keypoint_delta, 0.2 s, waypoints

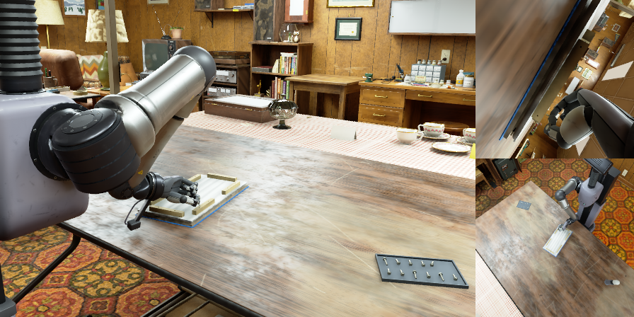R -83 397 1014, 93 38 -1, 1 -1 100, 0, tips 14 33 90, 16 44 92, 6 36 59, -8 34 53. Base. Camera 438, 0 27 96, 100 -1 0

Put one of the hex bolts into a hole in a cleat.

R501505500499499496499499505t501502499i500499499m500500500r500500500 B500500500
